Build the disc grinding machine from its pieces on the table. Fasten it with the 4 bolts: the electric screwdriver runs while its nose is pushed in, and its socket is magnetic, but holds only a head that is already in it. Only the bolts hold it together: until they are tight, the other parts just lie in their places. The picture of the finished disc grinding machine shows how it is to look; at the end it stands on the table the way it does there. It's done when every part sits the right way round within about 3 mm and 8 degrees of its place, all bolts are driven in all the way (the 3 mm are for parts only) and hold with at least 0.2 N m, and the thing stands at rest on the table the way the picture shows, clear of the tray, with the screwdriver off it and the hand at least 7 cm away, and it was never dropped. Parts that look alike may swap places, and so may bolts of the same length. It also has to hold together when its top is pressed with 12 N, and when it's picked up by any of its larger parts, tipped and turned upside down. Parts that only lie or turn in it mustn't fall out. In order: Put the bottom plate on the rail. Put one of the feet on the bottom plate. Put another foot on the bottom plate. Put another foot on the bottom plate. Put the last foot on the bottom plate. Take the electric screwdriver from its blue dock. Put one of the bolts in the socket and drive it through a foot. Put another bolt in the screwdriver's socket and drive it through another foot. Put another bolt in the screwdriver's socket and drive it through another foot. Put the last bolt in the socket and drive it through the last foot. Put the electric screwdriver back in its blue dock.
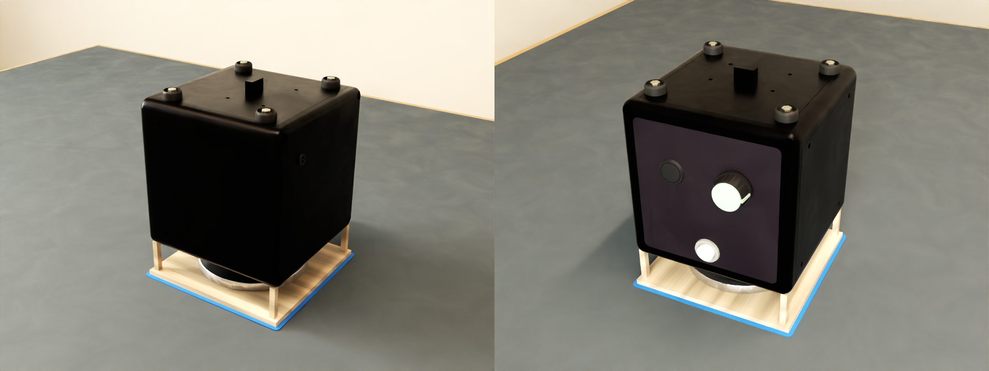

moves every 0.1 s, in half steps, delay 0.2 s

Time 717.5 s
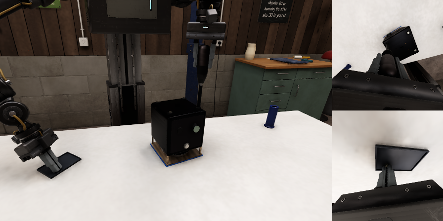C524 R413609376543590494513501599003e342504403 L530528406499600498405500531036e573436443

Le525610493
hold
hold
L506510499
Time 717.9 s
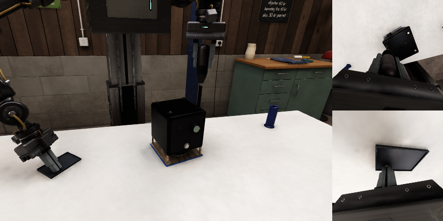C524 R413609376544590494513501599003e342504403 L529528406500600498405501531035e574440443

hold
L500510502
hold
hold
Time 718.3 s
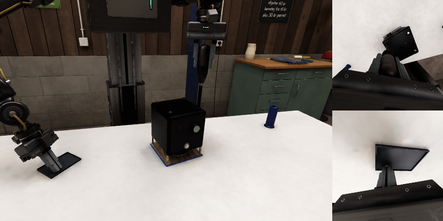C524 R413609376543590494513501599003e342504403 L530528406499600498405500530036e577449443

hold
L502512500
L502510500
hold
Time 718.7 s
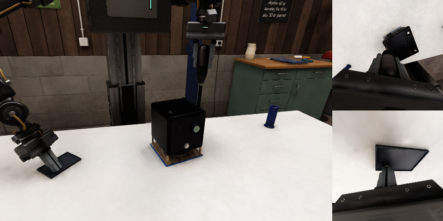C524 R413609376543590494513500599003e342504403 L530528406499600498405500531036e577449443

hold
hold
hold
hold
hold
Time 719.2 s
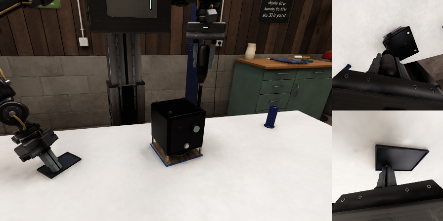C524 R413609376544590494513501599003e342504403 L530528406499600498405500531036e577449443

hold
hold
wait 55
R502492498 L502504500
R502480498 L502492500e498484502
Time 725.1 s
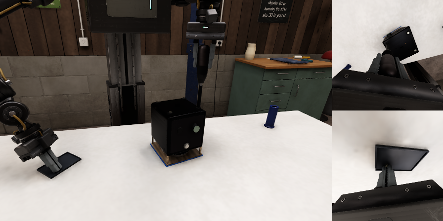C524 R413609376543590494513501599003e342504403 L530528406499600498405500531036e577449443

R504466500496490500500 L502480500e496464504
R507460505490476503500 L500470500e492450505
R509456511480454504500 L498460502497500506500e506448517
R516456518473430507500 L497458506494498517500e530456537
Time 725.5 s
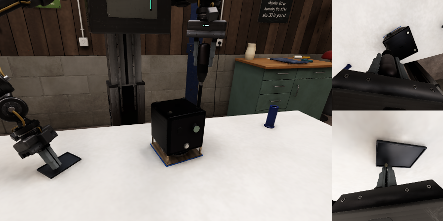C524 R413605376543590494510502600003e341502403 L530526405499600499405499531036e577446443

R521454524467414508500 L485468512491494531500e552476553
R527450525465408508500 L469474511488494541500
R529450527464406506500 L443486510487494550500
R531448527466406506500 L420494506487494552500
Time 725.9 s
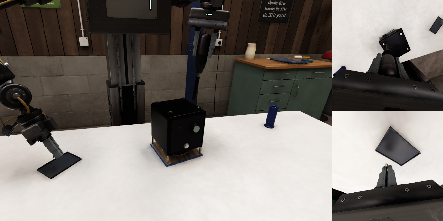C524 R416596379542591497464520591003e340497400 L528519406486599494405488529036e581438449

R531448527466408504500 L402506504489492551500
R533446527466406504500 L390516504489492551500
R535444526468404501500 L388528502489494551500
R537444526470406501500 L392538501489496549500
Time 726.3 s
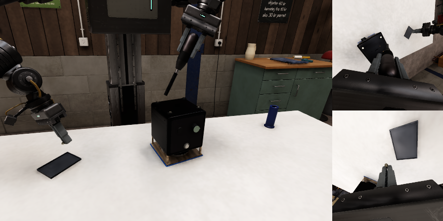C524 R422586385540592501418535545003e341493397 L512519407455588485412460527036e591448456

R539446524470404501500e531476467 L403550500491494551500
R537450522468404499500 L417558499491494549500
R536452518470404499500 L439550496492496539500
R536454518470404497500 L455538497495498525500
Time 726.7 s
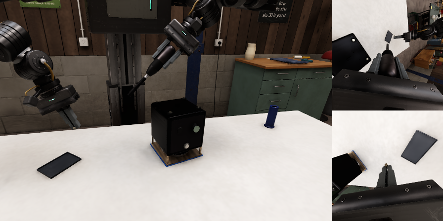C524 R429575390537593506409537480003e345489392 L492527407430568478429435527036e592470458

R536458514472406497500 L473518495
R535464512473406495500
R535470510473406495500e545482469 L496502498
R533474509473404493500 L500500502500500502500
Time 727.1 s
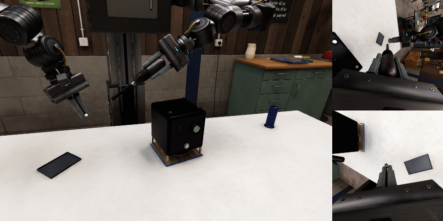C524 R436566393534594509442529423003e352486386 L485534407421556475438426528036e590486460

R531480505473404493500
R526488501475408493500
R522496500481426494500
R516504502489452495500
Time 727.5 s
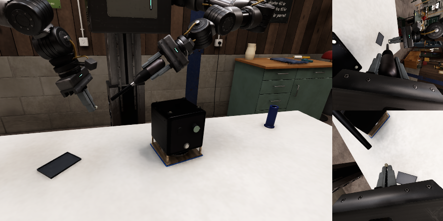C524 R442562394531594514502514401003e361483381 L485534407421556475439426528036e590487460

R508508503494476497500
hold
hold
R500498500500500500500
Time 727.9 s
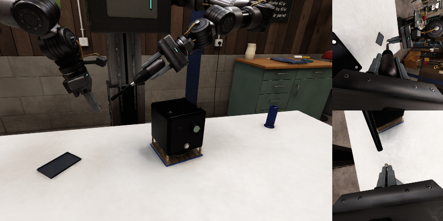C524 R445562394530594516532506405003e366483378 L484534407421556475439426528036e590487460

L500498500
hold
hold
R500500502
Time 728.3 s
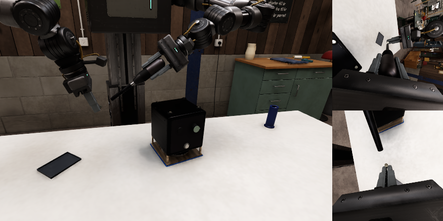C524 R445562394530594516533505406003e366483378 L484534407421556475439426528036e590487460

hold
hold
hold
hold
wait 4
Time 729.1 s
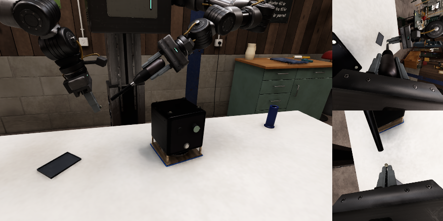C524 R445562394530594516532505406003e366483378 L484534406421556475439426528036e590487460

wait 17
L496500500
L483508496
L473514491
L467518489
L471516489
L481514494
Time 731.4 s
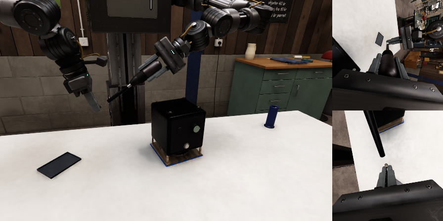C524 R445562395530594516532505406003e366483378 L481536405421556475439426528036e588489459

R500498500 L492508497
L496506500
L496504500
L494502499
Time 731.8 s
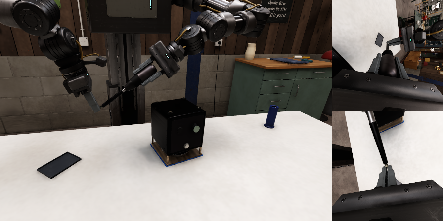C524 R445562394530594516532505406003e366483378 L477539404421556475439426528036e584491456

L494498499
L494496499
L492492499502500496500
L483480496505500485500
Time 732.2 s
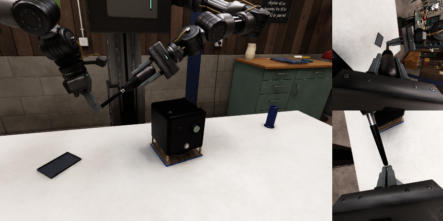C524 R445563394529594515532505406003e366483378 L477539404421556475439426528036e583492456

L475470493507502473500
L471466489511502469500
L467470487511502467500
L467472487511502467500
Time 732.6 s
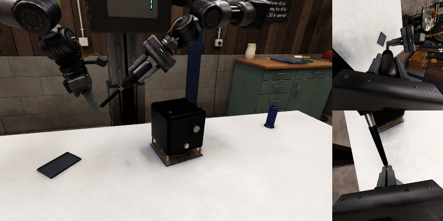C524 R445562394529595515532506406003e366483378 L474535403428566478430433526036e580485449

L473476491515494472500
L483486496525474489500e452458467
L494496499532456503500
L500502500535446508500
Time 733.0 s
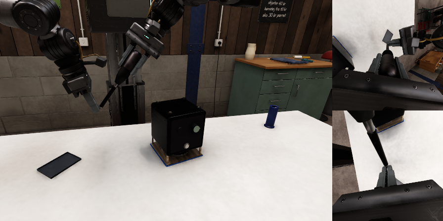C524 R444563394529594515532506406003e366483378 L468530400443581484418446519036e566469435

L500502502537444510500
L498502500539442510500
L496502500539444510500
L496500500537444510500
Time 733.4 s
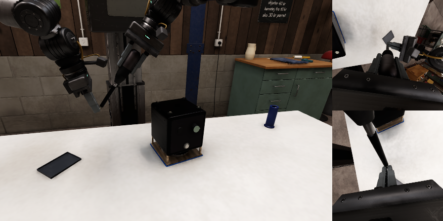C524 R445563394529594515532506406003e366483378 L468530400444581484422442477036e564469434

L498500502537446510500
L500498502537444510500
L500498502537444510500
L498498502537446510500
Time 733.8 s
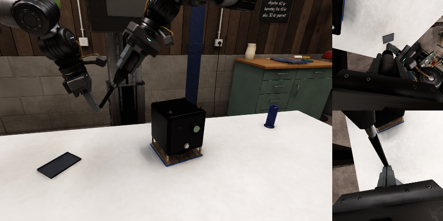C524 R445562394529594516533506406001e366483378 L468530400445582484442449436036e563472434

L498498500531454509500
L498498500519472506500
hold
hold
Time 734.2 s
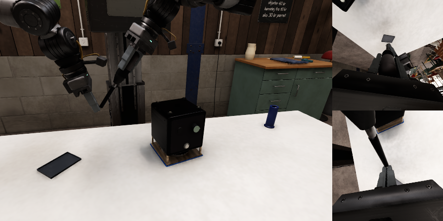C524 R445562394530594516532505406002e366483379 L468530400446583484471464411036e562475434

hold
hold
hold
hold
